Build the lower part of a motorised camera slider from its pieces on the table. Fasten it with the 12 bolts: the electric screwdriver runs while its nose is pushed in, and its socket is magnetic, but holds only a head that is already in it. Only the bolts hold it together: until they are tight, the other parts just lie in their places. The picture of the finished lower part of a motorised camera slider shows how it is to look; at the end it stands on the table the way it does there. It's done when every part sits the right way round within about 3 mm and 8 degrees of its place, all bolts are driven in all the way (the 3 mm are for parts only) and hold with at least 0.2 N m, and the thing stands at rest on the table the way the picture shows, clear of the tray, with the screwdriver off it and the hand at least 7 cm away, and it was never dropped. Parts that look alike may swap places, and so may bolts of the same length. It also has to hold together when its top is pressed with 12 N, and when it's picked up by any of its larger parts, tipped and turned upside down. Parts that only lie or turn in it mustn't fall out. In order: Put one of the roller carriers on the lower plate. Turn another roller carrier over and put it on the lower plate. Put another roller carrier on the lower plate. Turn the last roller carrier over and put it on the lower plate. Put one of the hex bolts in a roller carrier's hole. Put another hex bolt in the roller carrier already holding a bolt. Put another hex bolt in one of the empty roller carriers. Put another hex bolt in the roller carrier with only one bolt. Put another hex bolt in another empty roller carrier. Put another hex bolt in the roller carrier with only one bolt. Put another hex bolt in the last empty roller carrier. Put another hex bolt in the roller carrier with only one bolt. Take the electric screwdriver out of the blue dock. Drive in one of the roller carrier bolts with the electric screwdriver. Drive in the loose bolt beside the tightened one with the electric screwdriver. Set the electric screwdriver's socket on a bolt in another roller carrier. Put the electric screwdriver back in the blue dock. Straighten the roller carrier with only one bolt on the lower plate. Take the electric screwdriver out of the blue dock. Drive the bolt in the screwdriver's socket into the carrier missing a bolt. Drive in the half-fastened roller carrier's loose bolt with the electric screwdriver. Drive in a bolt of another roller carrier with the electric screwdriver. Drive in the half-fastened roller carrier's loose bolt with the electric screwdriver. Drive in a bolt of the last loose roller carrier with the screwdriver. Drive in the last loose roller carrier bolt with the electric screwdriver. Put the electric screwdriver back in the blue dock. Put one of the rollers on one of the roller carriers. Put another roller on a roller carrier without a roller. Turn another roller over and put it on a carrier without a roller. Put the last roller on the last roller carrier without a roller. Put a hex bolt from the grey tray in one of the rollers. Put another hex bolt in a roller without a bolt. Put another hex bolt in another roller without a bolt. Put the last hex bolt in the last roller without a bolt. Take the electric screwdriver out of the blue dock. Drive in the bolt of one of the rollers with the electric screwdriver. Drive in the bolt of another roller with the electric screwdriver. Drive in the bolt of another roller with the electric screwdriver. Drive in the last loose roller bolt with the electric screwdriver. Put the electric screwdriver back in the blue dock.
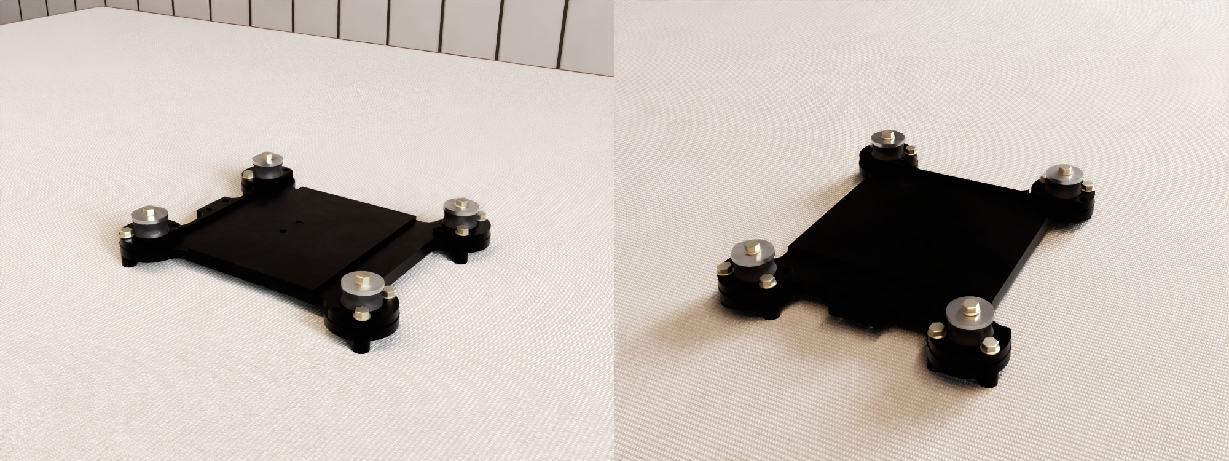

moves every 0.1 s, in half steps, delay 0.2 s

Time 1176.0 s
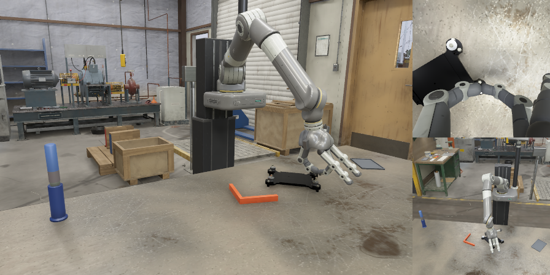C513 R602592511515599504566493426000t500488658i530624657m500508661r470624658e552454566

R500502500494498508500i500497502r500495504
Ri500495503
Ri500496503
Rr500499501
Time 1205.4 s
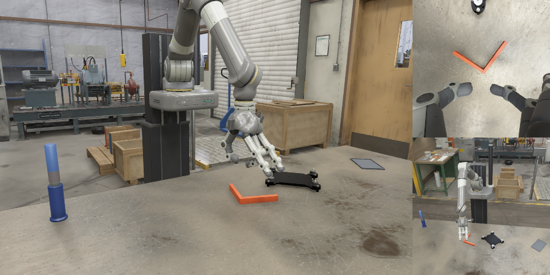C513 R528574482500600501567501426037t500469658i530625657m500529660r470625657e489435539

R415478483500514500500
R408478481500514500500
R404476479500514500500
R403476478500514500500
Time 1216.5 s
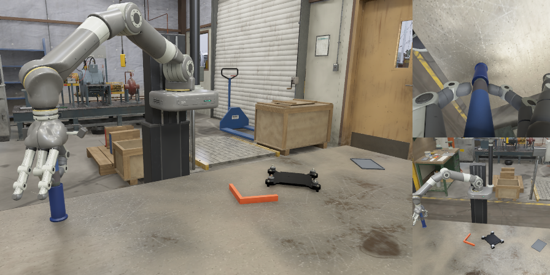C513 R392577453500600502502502400029t500469658i530625657m500521661r470624657e429459529

Rt500515493i500493506m500477486r500492506
Ri500492506r500492506
Rt500516493i500492506m500475486r500492506
Ri500492506r500492505
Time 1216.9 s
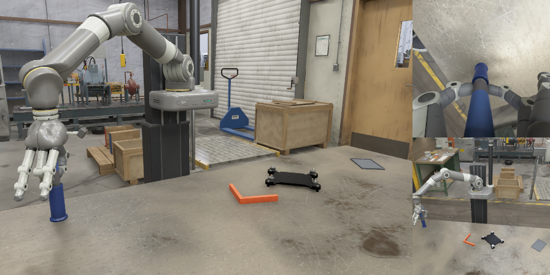C513 R392577453500600502502502400023t500474657i530617664m500520660r470615664e429459529

Ri500492505r500492505
Ri500492505r500492505
Ri500493504r500492505
Ri500493504r500492505
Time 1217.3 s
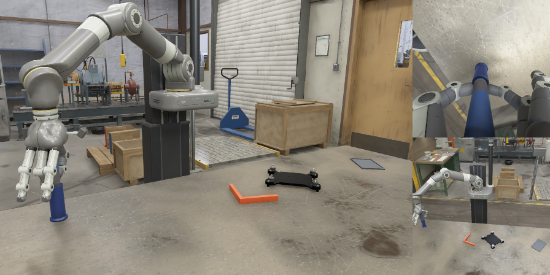C513 R392577453500600502502502400023t500474657i530608670m500520660r470607669e429459529

Ri500494503r500492504
Ri500495502
Ri500496502
Ri500496502r500497501
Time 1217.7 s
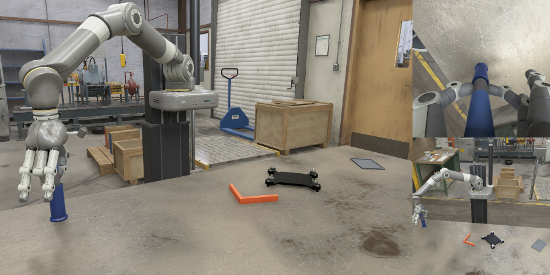C513 R392577453500600502502502400023t500474657i530598675m500520660r470596676e429459529

hold
hold
Ri500498500
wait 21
R500496500
R500482500
R500464500t500515492
R500444500
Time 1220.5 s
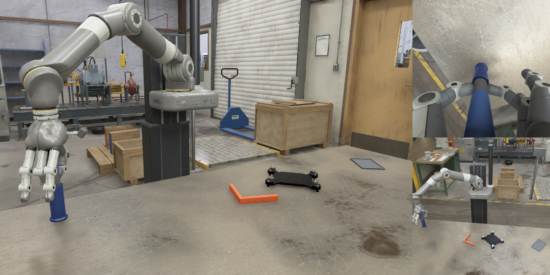C513 R392577453500600502502502400023t500474658i530594676m500520660r470594676e429459529

R501432502
R500420500497498500500
R503412500
R507408502
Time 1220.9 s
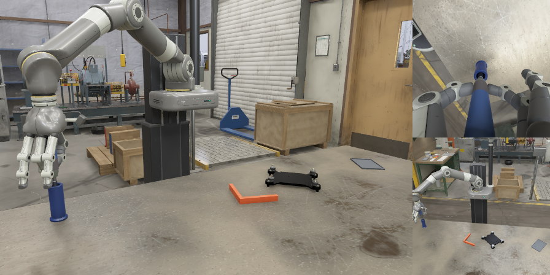C513 R392566453500600502502502400023t500474658i530594676m500520660r470594676e430453532

R523418496500500500500
R556442492
R585462489500500500500
R599474487
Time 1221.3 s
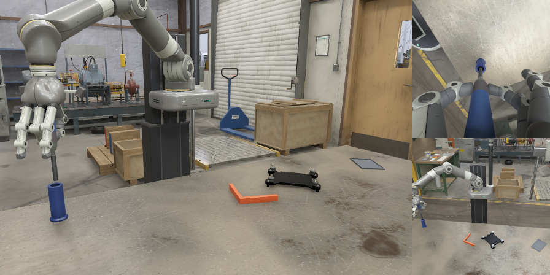C513 R396546453500600500503500400023t500474658i530594676m500520660r470594676e436441537

R602480487
R603484492
R602486497
R600488504
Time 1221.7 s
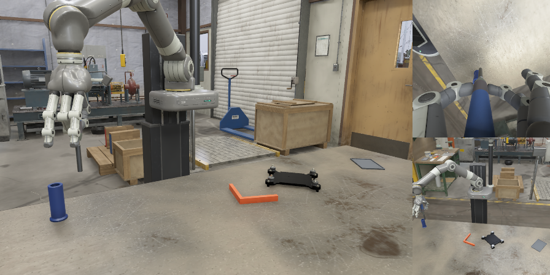C513 R418541450500600500503500400023t500474658i530594676m500520660r470594676e447435539

R598490514
R598492520
R597494525
R595496532
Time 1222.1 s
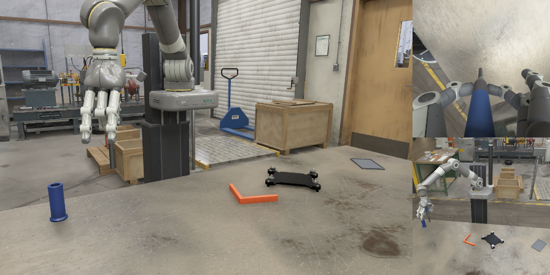C513 R438539451500600500503500400023t500474658i530594676m500520660r470594676e454431541

R593498536
R593498539
R595498541e528478526
R595498541
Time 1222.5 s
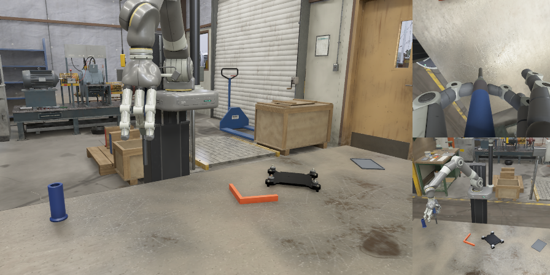C513 R462539458500600500503500400023t500474658i530594676m500520660r470594676e466424548

R593498539
R596500539
R595500541
R590502542
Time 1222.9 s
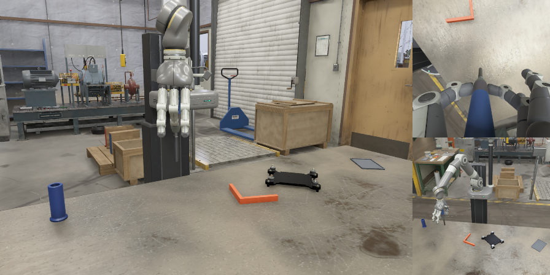C513 R480539466500600500503500400023t500474658i530594676m500520660r470594676e471420552

R587506544
R586510546
R583514548
R578518549
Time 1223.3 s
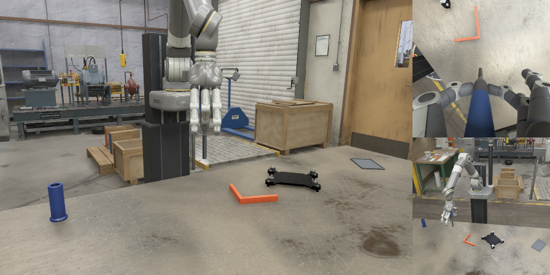C513 R501540475500600500503500400023t500474658i530594676m500520660r470594676e478418556

R575520549
R572524552
R566528557
R562530558
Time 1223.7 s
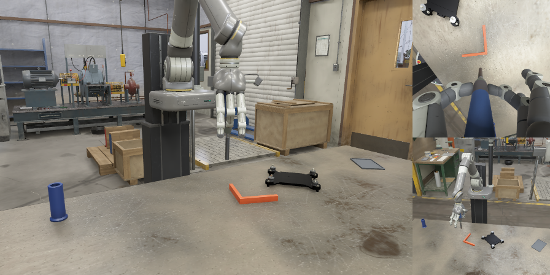C513 R519544486500600500503500400023t500474658i530594676m500520660r470594676e485417559

R559532557
R558534556
R558534556
R557534559
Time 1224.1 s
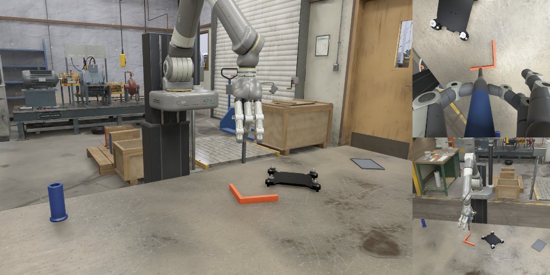C513 R533551499500600500503500400023t500474658i530594676m500520660r470594676e492418561

R555534559
R554534554
R546528545
R529518528e514508498
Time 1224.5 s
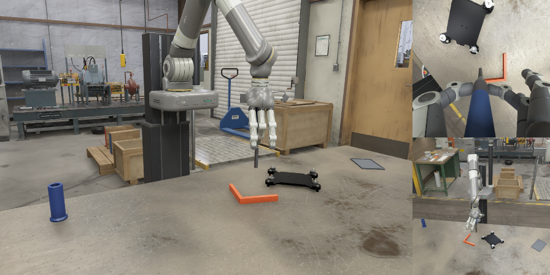C513 R546559511500600500503500400023t500474658i530594676m500520660r470594676e499420562

R514506514
R504500507
hold
R500498500
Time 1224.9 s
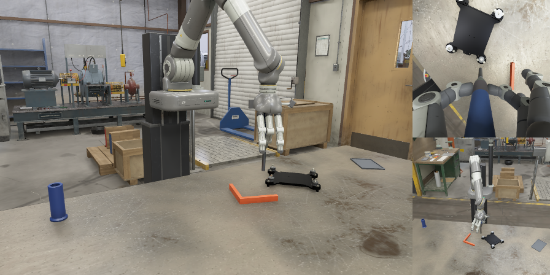C513 R554564518500600500503500400023t500474658i530594676m500520660r470594676e504422563

hold
hold
hold
hold
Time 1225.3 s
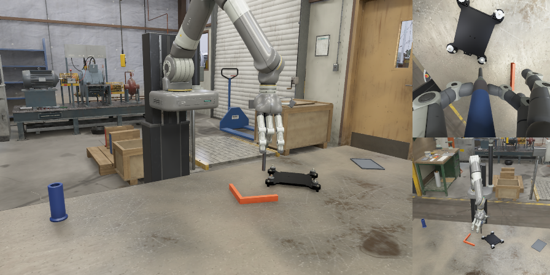C513 R554564518500600500503500400023t500474658i530594676m500520660r470594676e504422563

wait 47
Rm500476486
hold
hold
hold
R503500500
R512502498
R520502499
R526504499
R523504499
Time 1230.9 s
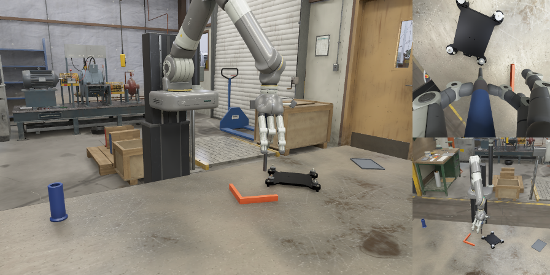C513 R555565518500600500503500400023t500474658i530594676m500520660r470594676e505422562

R521504498
R517506499
R510508499
R503506500
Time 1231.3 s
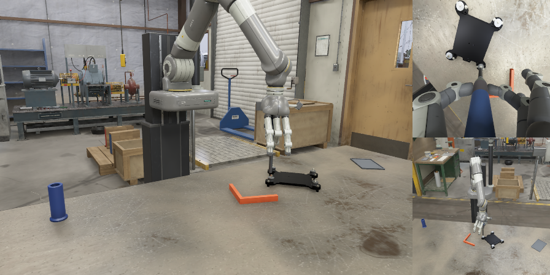C513 R561566518500600500503500400023t500474658i530594676m500520660r470594676e509425561

R500502500
hold
hold
hold
hold
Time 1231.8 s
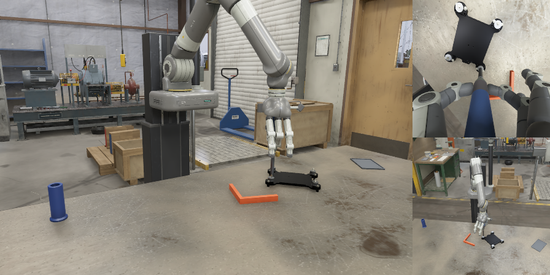C513 R562568518500600500503500400023t500474658i530594676m500520660r470594676e509426560

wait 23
Rt500516491
hold
hold
hold
hold
hold
hold
hold
hold
hold
hold
hold
Rm500476487
hold
hold
hold
hold
hold
hold
hold
hold
hold
hold
hold
hold
hold
R498500501
R498504501
hold
hold
hold
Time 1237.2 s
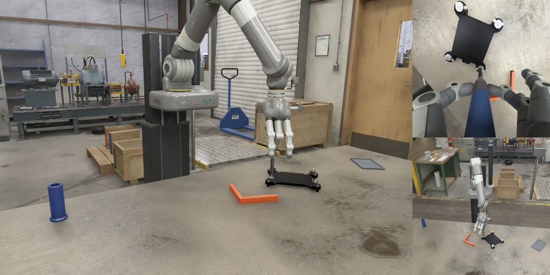C513 R561568518500600500503500400022t500474657i530594676m500520660r470594676e509426560

hold
hold
hold
hold
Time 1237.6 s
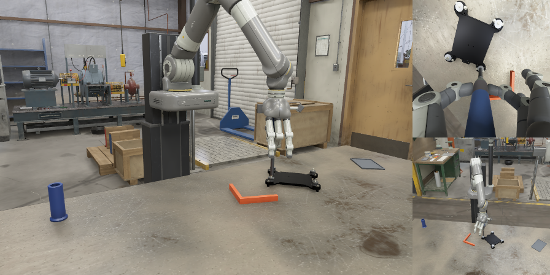C513 R561568518500600500503500400022t500474657i530594676m500520660r470594676e509426560

R499500498
R497500500
R497500500500502500500
R497500500
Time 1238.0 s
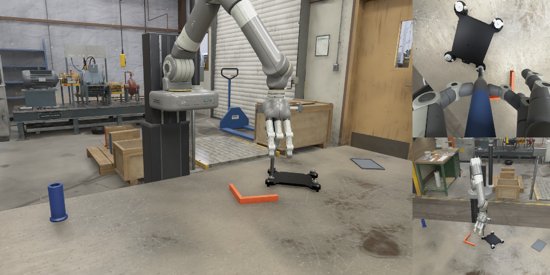C513 R561568518500600500503500400022t500474657i530594676m500520660r470594676e509426560

R497500500t500515492
hold
hold
hold
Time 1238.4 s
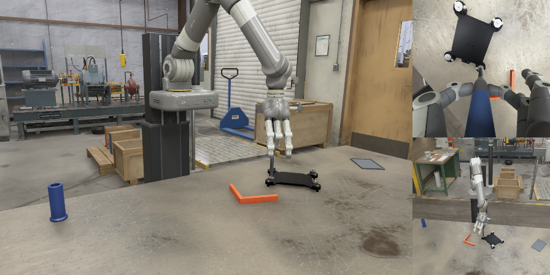C513 R561568518500600500502500400022t500474657i530594676m500520660r470594676e509426560

hold
hold
hold
hold
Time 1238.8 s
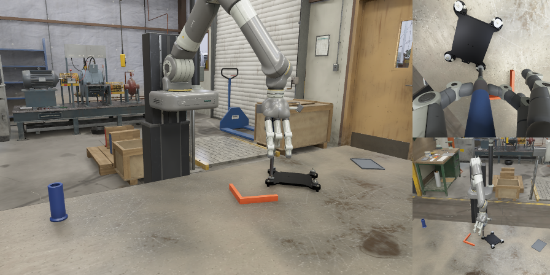C513 R561568518500600500502500400022t500474657i530594676m500520660r470594676e509426560

hold
hold
hold
hold
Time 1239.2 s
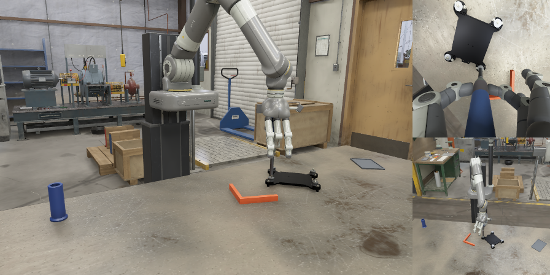C513 R561568518500600500502500400022t500474657i530594676m500520660r470594676e509426560

hold
hold
hold
hold
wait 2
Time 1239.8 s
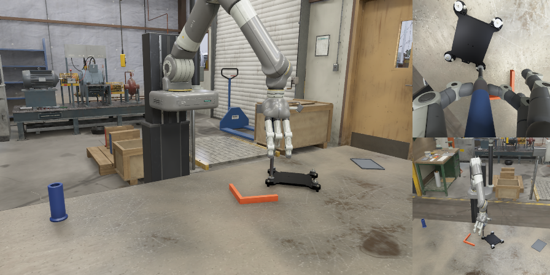C513 R561568518500600500502500400022t500474657i530594676m500520660r470594676e509426560

hold
hold
hold
hold
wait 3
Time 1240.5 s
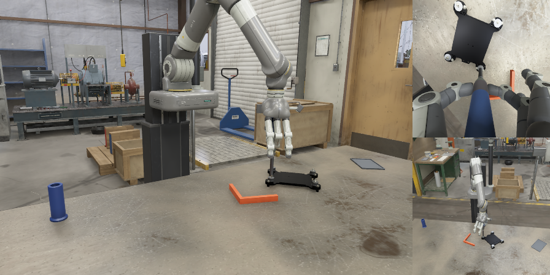C513 R561568518500600500502500400022t500474657i530594676m500520660r470594676e509426560

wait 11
R500502500
R500504500
R498506501
hold
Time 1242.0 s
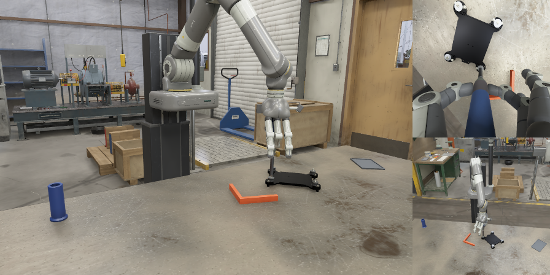C513 R561568518500600500502500400022t500474657i530594676m500520660r470594676e509426560

hold
R498506501
hold
R497506500
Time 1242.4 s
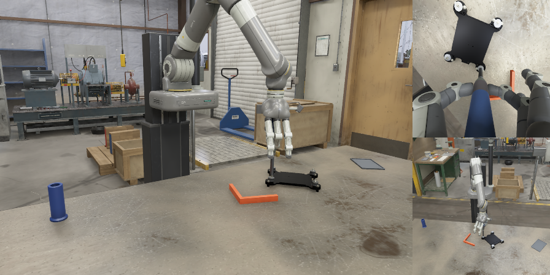C513 R561569518501600500502500400022t500474657i530594676m500520660r470594676e509426560

R497508500
hold
hold
R501504502
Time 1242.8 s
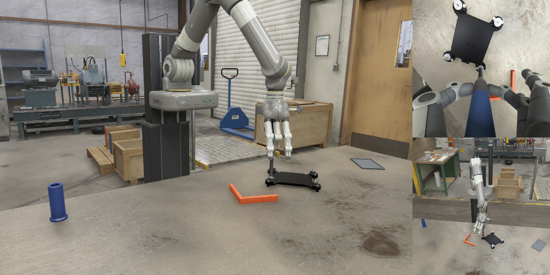C513 R560569518500600500502500400022t500474657i530594676m500520660r470594676e509426560

R501506502
R500506500
R500506500
R500506500
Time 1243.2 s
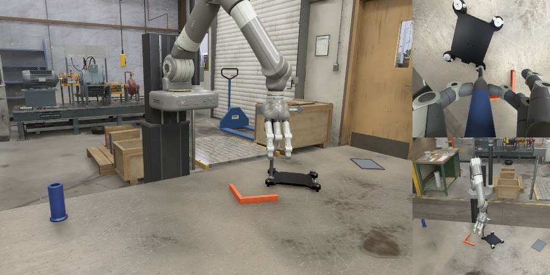C513 R561570518500600500502500400022t500474657i530594676m500520660r470594676e510426560

R500506500
R500506500
hold
R500506500
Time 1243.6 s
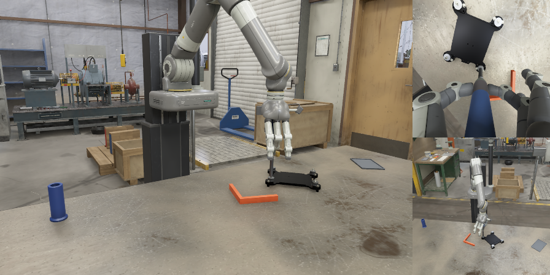C513 R561570518500600500502500400022t500474657i530594676m500520660r470594676e510427560

hold
hold
hold
hold
